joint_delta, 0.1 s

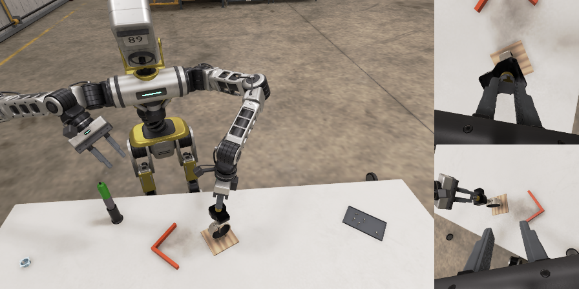R joints 123 62 -98 119 -73 65 50, 427 -152 422, 41 45 -80, 26 -89 -37, 38. L joints 104 29 -115 78 -69 67 -75, 538 133 227, 5 -17 -98, -89 44 -12, 24. Torso joints 448. Base. Camera 1045 -23 944, -72 22 -65, 31 95 -3

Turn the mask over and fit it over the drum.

L499499500500499499500476
